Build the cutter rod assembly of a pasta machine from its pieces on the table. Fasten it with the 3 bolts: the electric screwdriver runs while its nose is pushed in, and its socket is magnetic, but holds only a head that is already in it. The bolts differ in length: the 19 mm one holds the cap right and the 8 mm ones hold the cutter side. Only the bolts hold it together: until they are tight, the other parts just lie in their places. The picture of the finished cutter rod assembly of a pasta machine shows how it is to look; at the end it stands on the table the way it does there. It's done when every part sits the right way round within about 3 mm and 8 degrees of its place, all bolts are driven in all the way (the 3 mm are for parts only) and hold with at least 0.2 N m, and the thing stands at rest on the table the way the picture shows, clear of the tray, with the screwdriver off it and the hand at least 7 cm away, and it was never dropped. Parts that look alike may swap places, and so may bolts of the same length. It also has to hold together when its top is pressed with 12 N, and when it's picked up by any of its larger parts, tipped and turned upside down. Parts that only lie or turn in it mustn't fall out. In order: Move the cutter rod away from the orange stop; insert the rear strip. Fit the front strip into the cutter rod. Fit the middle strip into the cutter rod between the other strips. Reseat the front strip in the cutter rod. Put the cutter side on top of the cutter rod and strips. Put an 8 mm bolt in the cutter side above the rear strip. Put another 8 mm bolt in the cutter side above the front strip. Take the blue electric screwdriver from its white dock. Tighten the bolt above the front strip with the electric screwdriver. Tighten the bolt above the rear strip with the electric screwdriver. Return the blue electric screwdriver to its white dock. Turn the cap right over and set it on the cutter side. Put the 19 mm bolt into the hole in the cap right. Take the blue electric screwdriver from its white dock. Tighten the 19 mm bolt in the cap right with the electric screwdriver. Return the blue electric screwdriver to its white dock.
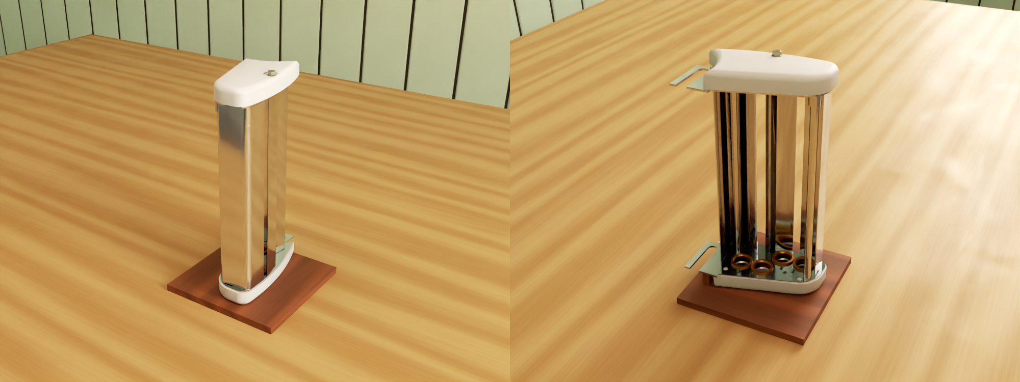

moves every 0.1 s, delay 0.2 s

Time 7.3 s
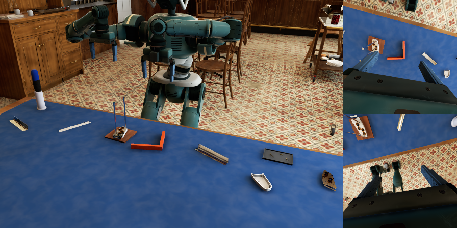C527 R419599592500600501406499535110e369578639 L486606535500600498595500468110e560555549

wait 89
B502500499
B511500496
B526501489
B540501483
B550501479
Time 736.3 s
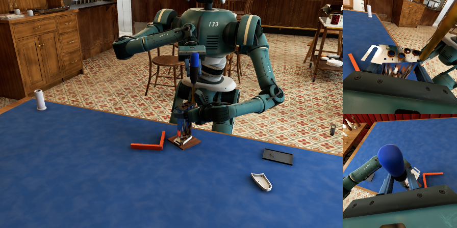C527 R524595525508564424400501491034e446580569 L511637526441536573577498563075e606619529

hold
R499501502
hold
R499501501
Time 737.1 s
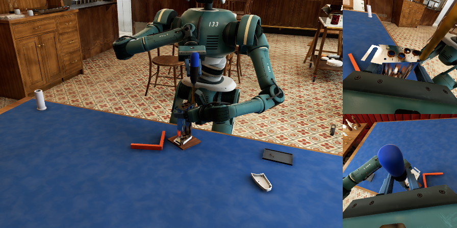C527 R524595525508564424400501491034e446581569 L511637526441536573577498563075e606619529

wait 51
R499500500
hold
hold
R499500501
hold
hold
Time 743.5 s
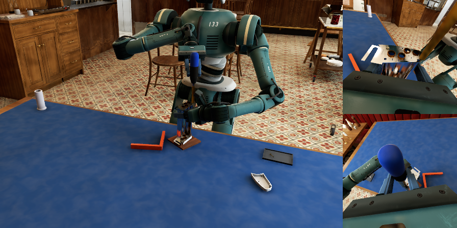C527 R524595525508564424400501491034e446581569 L511637526441536573577498563075e606619529

hold
hold
hold
hold
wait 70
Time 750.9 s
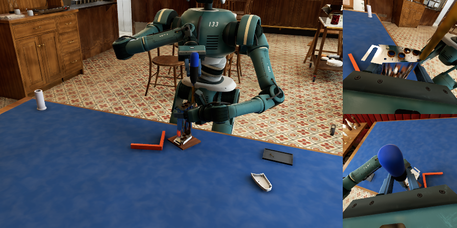C527 R524595525508564424400501491034e446581569 L511637526441536573577498563075e606619529

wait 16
R499500501
hold
hold
R499500502
hold
hold
R498500502
hold
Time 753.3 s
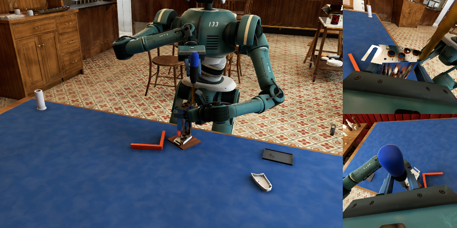C527 R524595525508564424400501491034e446581569 L511637526441536573577498563075e606619529

hold
hold
hold
hold
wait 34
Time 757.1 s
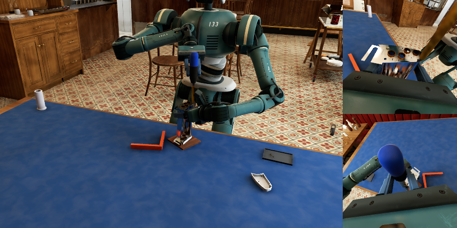C527 R524595525508564423400502491034e445581569 L511637526441535573577498563075e606620529

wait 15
R499500501
R500500500
hold
R500499500
R500499499
R501499499
hold
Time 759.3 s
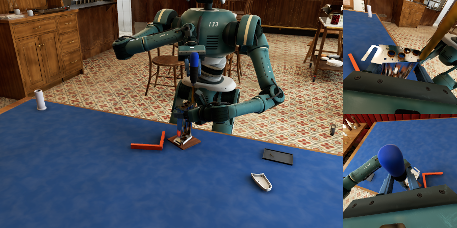C527 R524595525508565424400501491034e446580569 L511637526441535573577498563075e606620529

hold
R500498499
hold
hold
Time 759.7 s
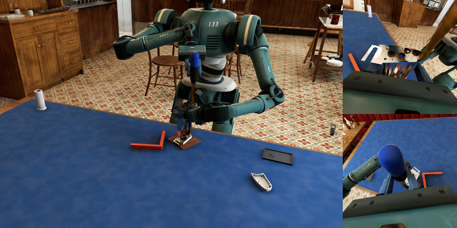C527 R524595525507565424400500491034e446580568 L511637526441536573577498563075e606620529

R500499501
hold
hold
hold
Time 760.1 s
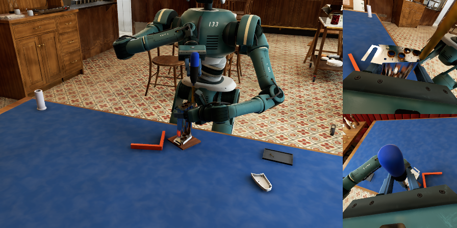C527 R524595525507565425400500491034e446580568 L511637526441536573577498563075e606619529

hold
hold
hold
hold
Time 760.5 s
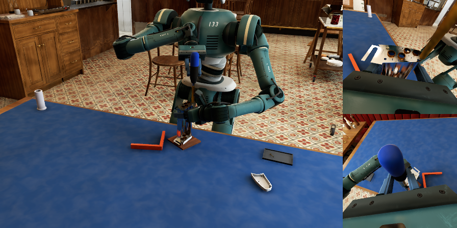C527 R524595525507565425400500491034e446580568 L511637526441536573577498563075e606619529

hold
hold
hold
hold
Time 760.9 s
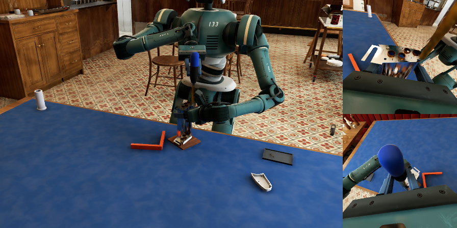C527 R524595525507565425400500491034e446580568 L511637526441536573577498563075e606619529

hold
hold
hold
hold
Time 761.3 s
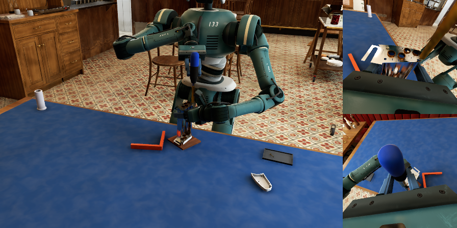C527 R524595525507565425400500491034e446580568 L511637526441536573577498563075e606619529

hold
hold
hold
hold
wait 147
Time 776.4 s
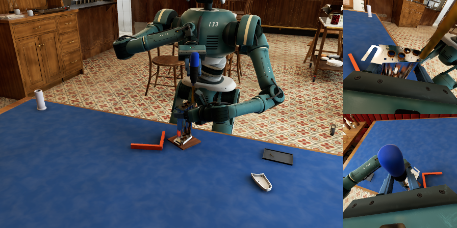C527 R524595525507565425400500491034e446580568 L511637526441536573577498563075e606619529

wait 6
R501499500
hold
hold
hold
hold
R499500501
hold
hold
R500500501
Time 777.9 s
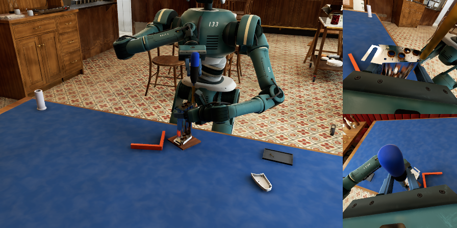C527 R524595525507565424400500491034e446580568 L511637526441536573577498563075e606619529

hold
R499499501
hold
R500500501
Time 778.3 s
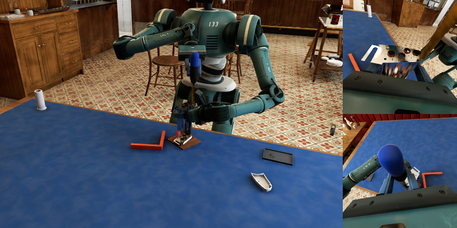C527 R524595525507565424400500491034e446580569 L511637526441536573577498563075e606619529

hold
hold
hold
R500500500
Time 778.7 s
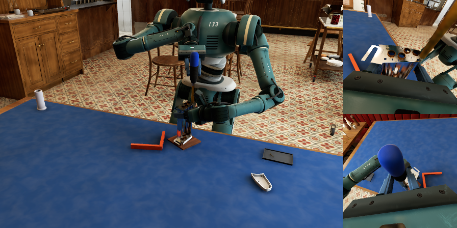C527 R524595525507565424400500491034e446580568 L511637526441536573577498563075e606619529

hold
hold
hold
hold
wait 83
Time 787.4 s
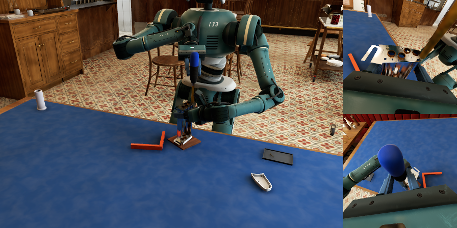C527 R524595525507565424400500491034e446580568 L511637526441536573577498563075e606619529

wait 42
R500499500
R501499499
hold
hold
hold
R501499499
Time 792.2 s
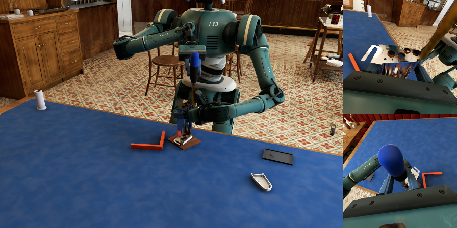C527 R524595525507565425400500491034e447580568 L511637526441536573577498563075e606619529

hold
R500500500
R500501501
R500501500
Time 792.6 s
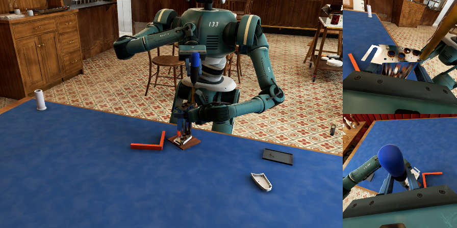C527 R525595524507565425400500491034e447580568 L511637526441536573577498563075e606619529

R500501500
hold
R499502500
hold
hold
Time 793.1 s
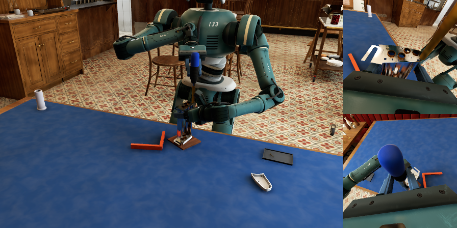C527 R524595525507565424400500491034e446580568 L511637526441536573577498563075e606619529

hold
R500502499e500497500
hold
R501501499
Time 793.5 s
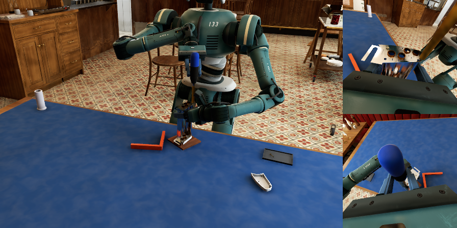C527 R524595525507565424400501491034e446580568 L511637526441536573577498563075e606619529

hold
R501501500
hold
hold
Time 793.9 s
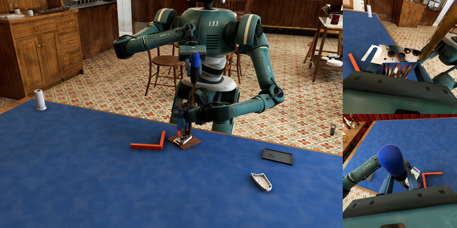C527 R525595525507565424400500491034e447579568 L511637526441536573577498563075e606619529

R500502500
hold
hold
hold
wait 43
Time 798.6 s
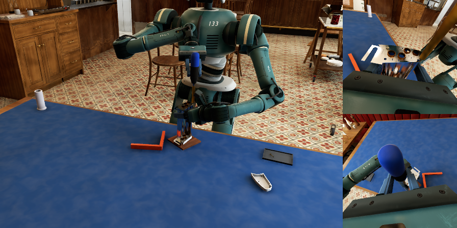C527 R525595525507565424400500491034e446580568 L511637526441536573577498563075e606619529

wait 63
R500501500
hold
R500500500
hold
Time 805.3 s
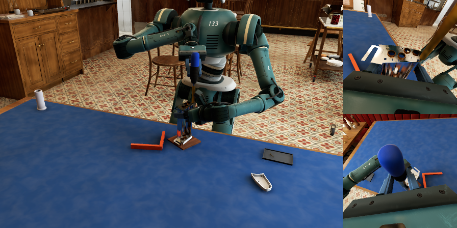C527 R525595525507565424400500491034e446580568 L511637526441536573577498563075e606619529

R500500500
R500499500
hold
hold
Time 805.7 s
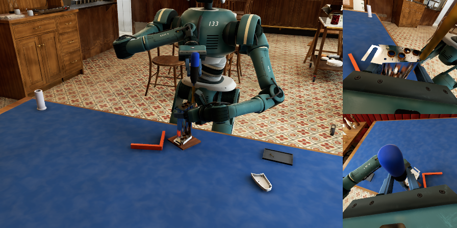C527 R524595525507565424400500491034e446580568 L511637526441536573577498563075e606619529

R500498500
hold
hold
hold
hold
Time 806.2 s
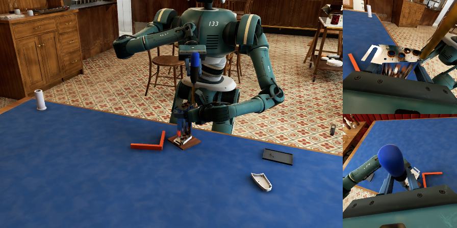C527 R524595525507565425400500491034e446579568 L511637526441536573577498563075e606619529

hold
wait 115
R498497499
R494492497
R488492494
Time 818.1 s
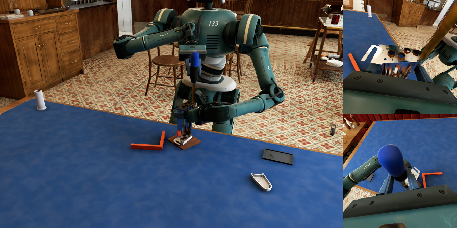C527 R524595525507565425400500491034e446579568 L511637526441536573577498563075e606619529

R482496491
R478499489
R477499488
R480499489
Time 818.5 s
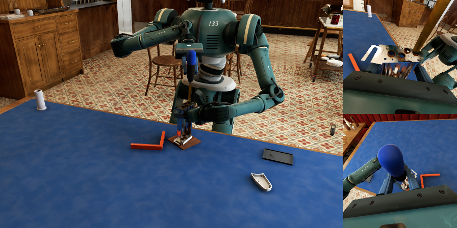C527 R518593521507565425400500491034e440579572 L511637526441536573577498563075e606619529

R485500492
R491501495
R496500498
hold
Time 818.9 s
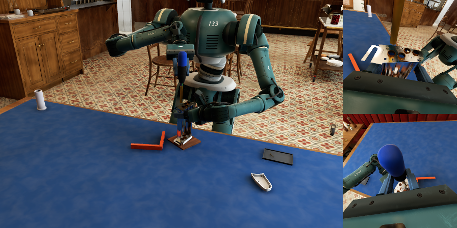C527 R511593517507565425400500491034e436580577 L511637526441536573577498563075e606619529

hold
hold
hold
hold
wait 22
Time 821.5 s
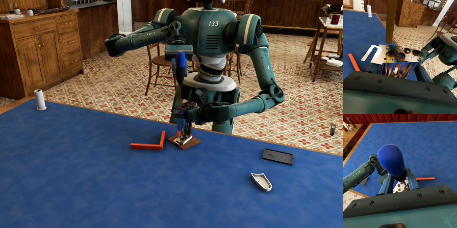C527 R510593517507565425400500491034e436580577 L511637526441536573577498563075e606619529

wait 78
R500500500
R500502500
R500503499
R500503499
R500502500
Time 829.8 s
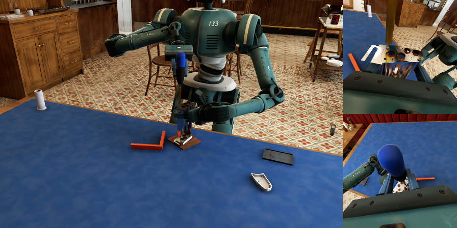C527 R510594517507565425400500491034e436580577 L511637526441536573577498563075e606619529

R500502501
R500502501
hold
R500501500e499497500
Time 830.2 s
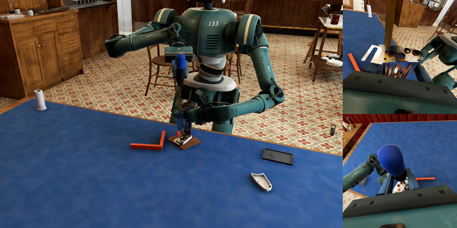C527 R510595517507565425400500491034e435581577 L511637526441536573577498563075e606619529

R500501500
R500501500
hold
R500501501
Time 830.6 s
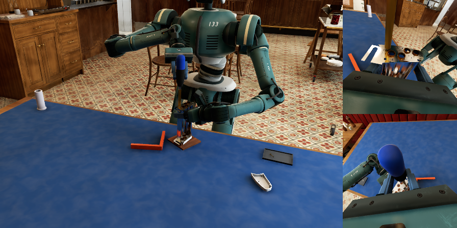C527 R510596516507565424400500491034e435581577 L511637526441536573577498563075e606619529

hold
R500501501
hold
R500501501
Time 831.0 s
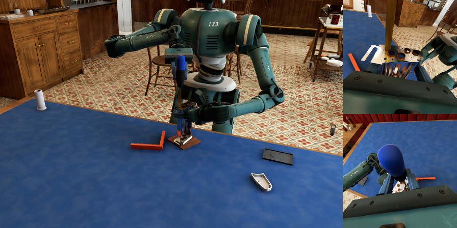C527 R510596517507565424400500491034e435581578 L511637526441536573577498563075e606619529

R499501500
hold
R500501499
hold
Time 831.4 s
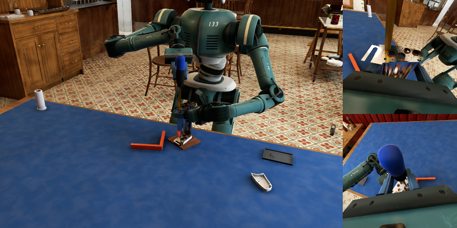C527 R510596517507565424400501491034e435581578 L511637526441536573577498563075e606619529

hold
R501501500
hold
R500501501
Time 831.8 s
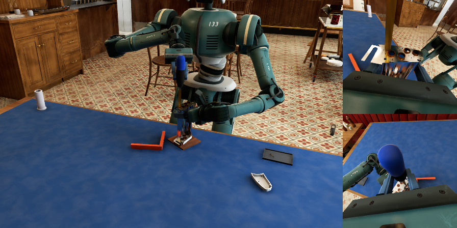C527 R510596517507565424400500491034e435581578 L511637526441536573577498563075e606619529

hold
hold
hold
hold
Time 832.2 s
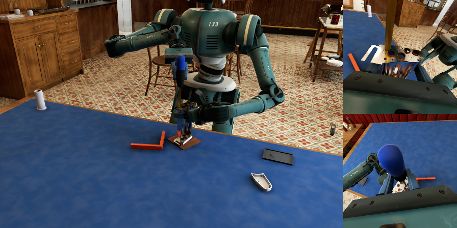C527 R510596517507565424400500491034e435581578 L511637526441536573577498563075e606619529

hold
R500501500
hold
hold
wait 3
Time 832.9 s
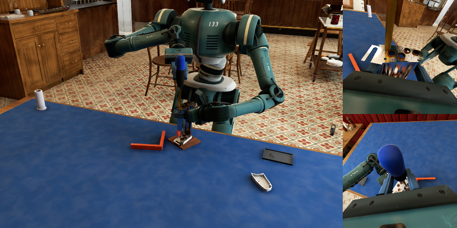C527 R510596517507565424400500491034e435581578 L511637526441536573577498563075e606619529

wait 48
R500501500500498500500
R500501500500494500500
R500501500501491500500
R500501500501491501500
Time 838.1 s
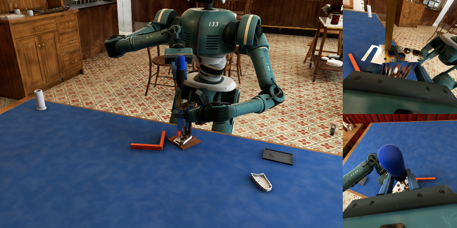C527 R510596517509565424401500489034e434581579 L511637526441536573577498563075e606619529

R500501500500491501500
R500501500500491500500
R500501500500490500500
R500501500500490501500
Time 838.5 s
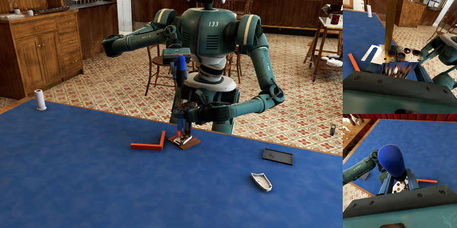C527 R510596517519565426403500475034e430582583 L511637526441536573577498563075e606619529

R500501500501491501500
R500501500501491500500
R500501500500493500500
hold
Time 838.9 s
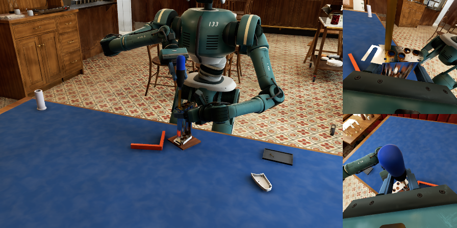C527 R510596517529565430407500462034e427582587 L511637526441536573577498563075e606619529

hold
hold
hold
hold
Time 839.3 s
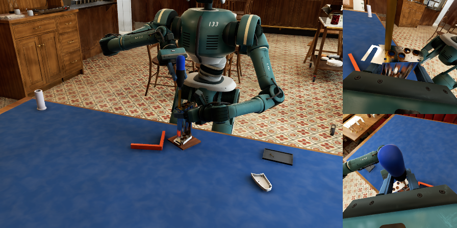C527 R510596517532565431409500458034e427582587 L511637526441536573577498563075e606619529

hold
hold
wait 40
R500501500501497501500
R500501500500494501500e496495505
